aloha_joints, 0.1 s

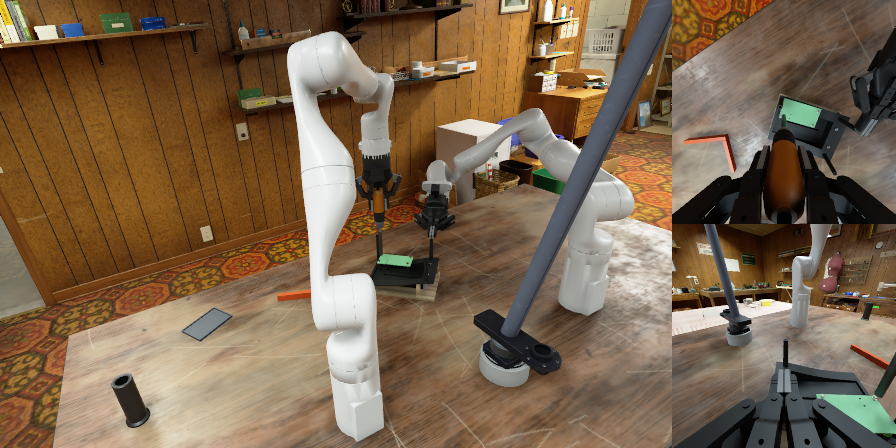R joints -29 81 -58 83 -5 82 120, 388 -118 140, -70 69 -21, 70 71 0, 0. L joints 25 31 -22 78 12 73 162, 457 17 247, 0 0 -100, -50 -87 0, 30. Camera -446 567 708, 82 -37 -44, -45 -89 -9
[0.435, 0.546, -0.385, 1.362, 0.205, 1.270, 2.830, 0.35, -0.498, 1.414, -1.008, 1.450, -0.095, 1.427, 2.086, 0.00]

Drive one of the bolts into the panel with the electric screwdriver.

[0.435, 0.546, -0.385, 1.361, 0.204, 1.272, 2.831, 0.00, -0.498, 1.413, -1.003, 1.451, -0.088, 1.417, 2.087, 0.00]
